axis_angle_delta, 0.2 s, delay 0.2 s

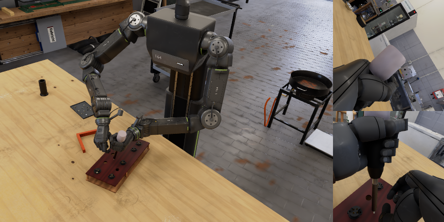R 508 -51 872, -10 36 -93, 97 26 0, 2, tips 14 29 90, 15 51 92, 5 36 62, -9 34 55, -18 33 50. L 559 -26 978, 69 -69 23, -72 -66 20, 0, tips 30 -53 86, 17 -30 59, 4 -29 59, -7 -25 55, -18 -25 54. Base. Camera 1280 594 1787, -73 -37 -57, -50 86 8

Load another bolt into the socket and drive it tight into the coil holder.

right position: 4.3 -4.7 -4.4; rotation: -0.26 -0.76 -0.59 0.4; gripper: 0.2; thumb: 0.0 0.0 0.0; index: 0.0 0.0 0.0; middle: 0.0 0.0 0.0; ring: 0.0 0.0 0.0; little: 0.1 0.0 -0.1
left position: 4.3 -7.5 1.0; rotation: 0.76 -0.38 -0.53 18.7; thumb: -0.1 -0.2 -0.1; index: 0.1 -0.9 -1.3; middle: 0.0 -0.9 -1.0; ring: -0.2 -1.0 -1.1; little: 0.0 -0.9 -1.6
base: 0.0 0.0 0.0
